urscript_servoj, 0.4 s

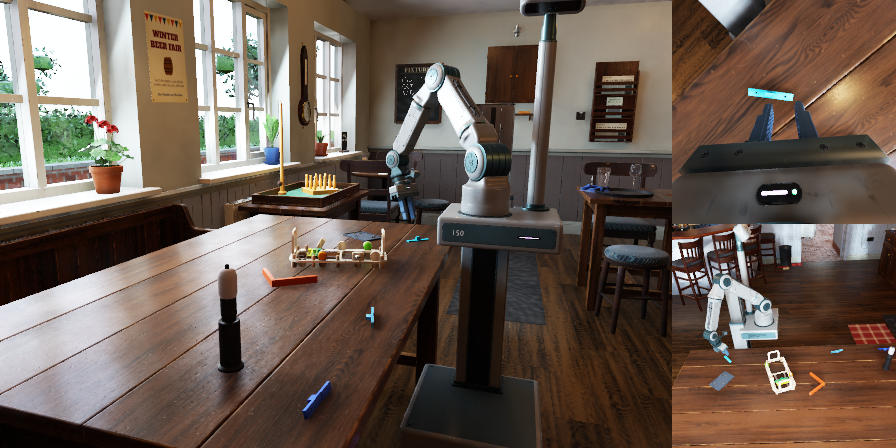R joints 142 40 13 112 -13 49 5, -207 -292 98, 19 28 -94, 82 -57 0, 28. Torso joints 540. Base. Camera 1695 92 444, -92 -33 -19, -34 94 0
servoj([2.4698, 0.7046, 0.2227, 1.9576, -0.2351, 0.8533, 0.0926])
rq_move(189)
set_torso([0.540])
set_base([0.000, 0.000, 0.0000])

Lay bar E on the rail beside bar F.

servoj([2.4489, 0.7583, 0.0659, 1.9151, -0.0627, 0.8199, 0.0417])
set_base([0.000, 0.000, 0.0001])
